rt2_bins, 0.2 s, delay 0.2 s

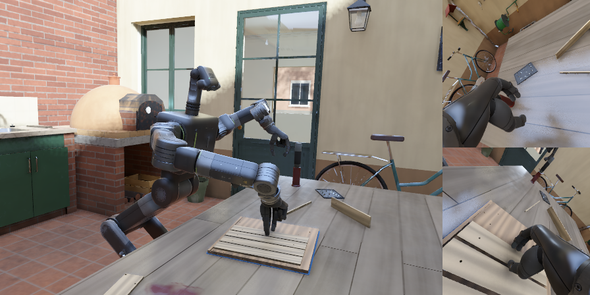R 544 -297 788, 1 3 -100, -8 100 2, 27, tips 14 25 123, 23 65 124, 6 68 125, -10 43 56, -22 42 51. L 397 253 953, -1 0 -100, -87 -50 1, 39, tips 15 -20 124, 24 -74 126, 6 -74 126, -10 -40 66, -21 -39 60. Base. Camera 868 -1288 1198, -45 88 -14, 89 46 3

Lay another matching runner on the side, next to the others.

0 128 128 128 128 128 128 230 128 128 128 128 128 128 128 128 128 128 128 128 128 128 128 128 128 128 128 128 128 150 128 128 128 128 128 128 128 128 128 128 128 128 128 128 128 128 128 128
